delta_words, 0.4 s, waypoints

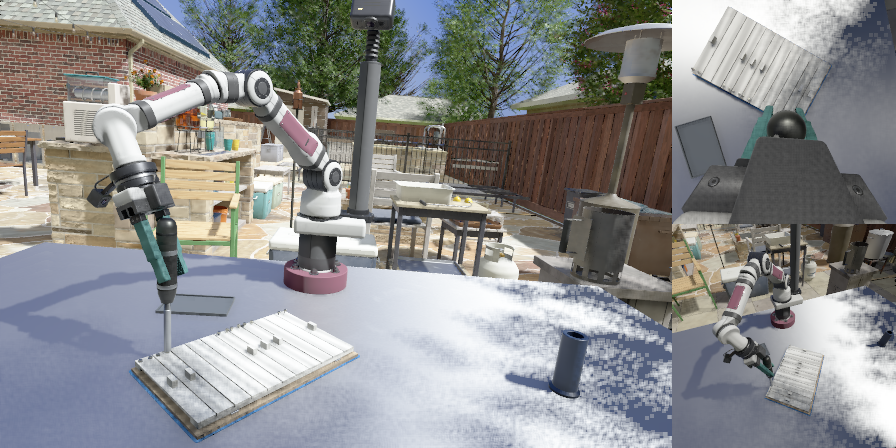R -245 232 633, 41 90 -15, -33 -1 -94, 31. Camera 396, 2 21 98, 100 -7 0

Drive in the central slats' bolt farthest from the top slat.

R right 30 up 20 away 30 tipaway 0 close 31
